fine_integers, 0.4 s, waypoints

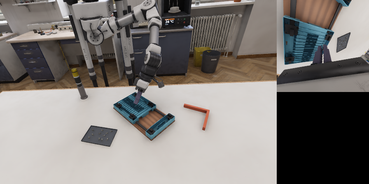R 604 261 93, 28 -40 -87, 93 -13 36, 6. Base. Camera 1190 343 573, -81 -9 -58, -6 99 -8
60448,26078,9297,20415,16619,-452,612,0,0,0

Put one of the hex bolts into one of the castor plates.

56907,30354,8683,15163,21798,-1729,0,1,-1,0
